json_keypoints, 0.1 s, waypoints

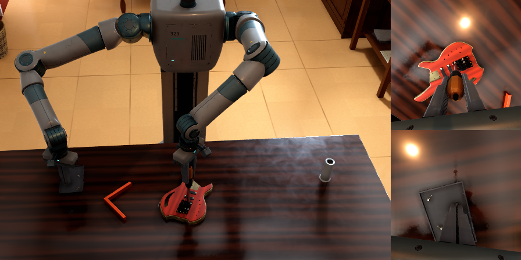R 481 -530 15, 0 0 -100, -33 -94 0, 2. L 633 -34 182, 1 1 -100, 76 -64 0, 27. Base. Camera 1805 -134 1547, -72 7 -69, 8 100 3
{"right": {"points": [481.5, -529.6, 135.0, 485.1, -519.4, 15.0, 477.9, -539.9, 15.0]}, "left": {"points": [632.6, -34.5, 301.9, 651.4, -49.0, 181.9, 615.2, -18.5, 181.9]}, "base": [0.0, 0.0, 0.000]}

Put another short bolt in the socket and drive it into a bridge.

{"right": {"points": [481.8, -529.9, 135.4, 484.5, -519.6, 15.5, 477.9, -539.0, 15.4]}, "left": {"points": [636.0, -33.8, 300.4, 643.4, -40.9, 180.5, 628.1, -28.0, 180.4]}, "base": [0.1, 0.3, 0.000]}
